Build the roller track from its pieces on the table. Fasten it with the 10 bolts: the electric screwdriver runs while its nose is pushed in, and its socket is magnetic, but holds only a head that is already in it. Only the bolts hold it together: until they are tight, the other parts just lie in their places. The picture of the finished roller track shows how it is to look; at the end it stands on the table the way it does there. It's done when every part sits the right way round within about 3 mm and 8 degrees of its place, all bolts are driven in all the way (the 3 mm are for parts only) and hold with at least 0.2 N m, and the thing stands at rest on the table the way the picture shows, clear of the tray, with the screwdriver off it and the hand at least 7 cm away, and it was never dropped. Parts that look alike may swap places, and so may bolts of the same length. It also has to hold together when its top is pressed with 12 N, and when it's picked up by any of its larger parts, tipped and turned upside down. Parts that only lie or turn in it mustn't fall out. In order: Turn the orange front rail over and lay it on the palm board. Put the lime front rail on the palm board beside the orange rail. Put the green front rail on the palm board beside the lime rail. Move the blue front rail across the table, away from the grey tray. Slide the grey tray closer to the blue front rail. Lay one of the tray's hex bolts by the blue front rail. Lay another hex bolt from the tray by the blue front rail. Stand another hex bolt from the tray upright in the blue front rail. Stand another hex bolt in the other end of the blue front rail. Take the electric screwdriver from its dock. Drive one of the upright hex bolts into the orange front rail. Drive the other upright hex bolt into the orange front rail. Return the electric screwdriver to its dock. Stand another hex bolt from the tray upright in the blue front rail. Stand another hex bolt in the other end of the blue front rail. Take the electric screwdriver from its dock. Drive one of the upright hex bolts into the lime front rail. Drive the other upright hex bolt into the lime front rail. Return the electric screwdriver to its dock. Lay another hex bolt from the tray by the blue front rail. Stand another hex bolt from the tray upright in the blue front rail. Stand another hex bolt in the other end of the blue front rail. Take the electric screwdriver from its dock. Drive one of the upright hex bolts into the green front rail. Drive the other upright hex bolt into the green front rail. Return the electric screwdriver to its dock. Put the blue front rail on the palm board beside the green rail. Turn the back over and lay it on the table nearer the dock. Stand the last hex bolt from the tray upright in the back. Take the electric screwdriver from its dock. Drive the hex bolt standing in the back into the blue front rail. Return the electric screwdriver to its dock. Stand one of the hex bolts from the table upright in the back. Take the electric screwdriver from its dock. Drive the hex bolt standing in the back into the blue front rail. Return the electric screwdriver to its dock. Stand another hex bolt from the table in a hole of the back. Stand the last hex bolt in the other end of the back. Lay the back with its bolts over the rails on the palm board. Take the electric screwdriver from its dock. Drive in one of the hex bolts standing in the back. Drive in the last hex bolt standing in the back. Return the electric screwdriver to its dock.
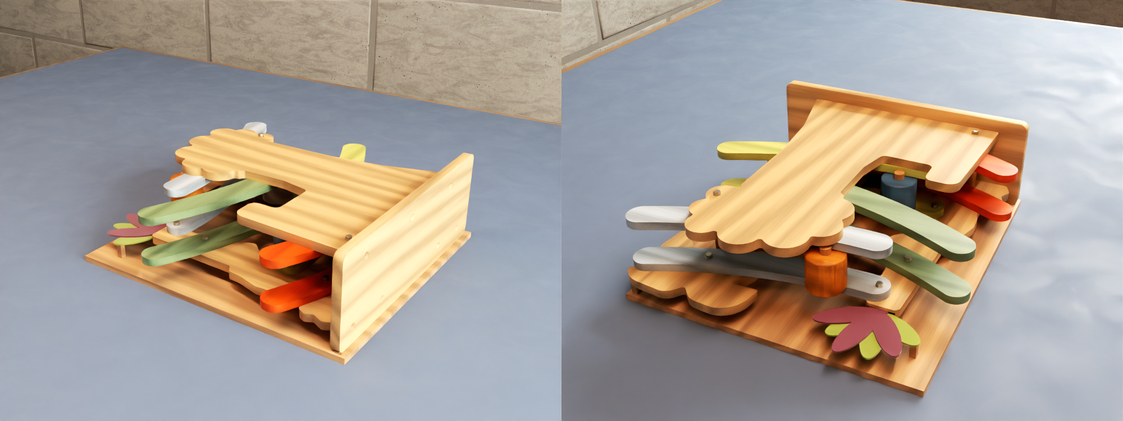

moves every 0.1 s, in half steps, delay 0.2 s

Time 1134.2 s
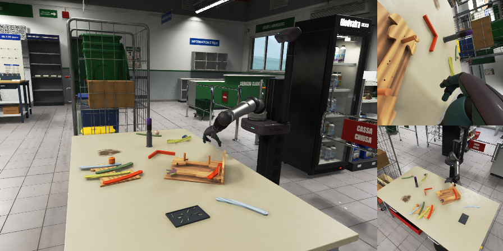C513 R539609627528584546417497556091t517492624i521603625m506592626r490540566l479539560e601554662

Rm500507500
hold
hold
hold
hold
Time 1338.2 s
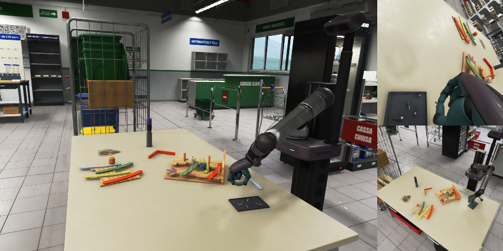C513 R557622516515598515406509532000t518541606i519553607m507544565r490543557l478541552e646527540

R490444558509486489500
R490444558508486491500i501497498
R493444558507488490500
R496442557508488491500
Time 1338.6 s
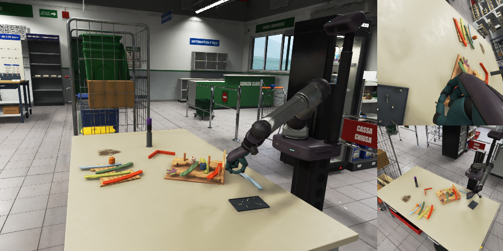C513 R556612526520596521404514525000t518541606i519553608m507544565r490543558l478541552e644517546

R499444557508488491500
R499446557508486491500
R497448555507486493500
R496448557507484493500
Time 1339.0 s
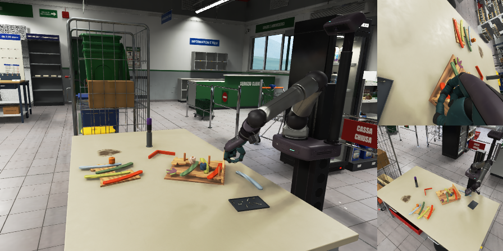C513 R556603535523594527403519518000t518541606i519553608m507544565r490543558l478541552e644509553

R497446555507484493500
R499444557507484493500
R500442558508484496500
R504442560508482496500
